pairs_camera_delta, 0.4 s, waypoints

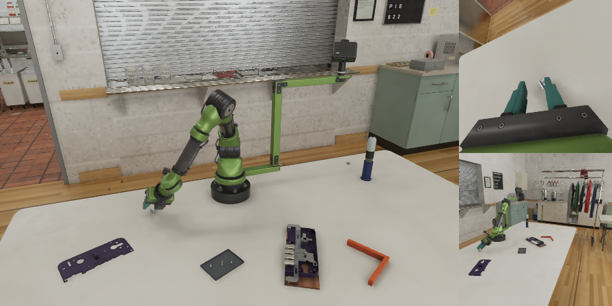R -303 202 1254, -49 47 73, 86 14 49, 37. Camera 725, -2 -91 -40

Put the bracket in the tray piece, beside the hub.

position x=-5 y=+1 z=+2 rotation rx=-20.5 ry=+18.0 rz=+5.0 grip=-3
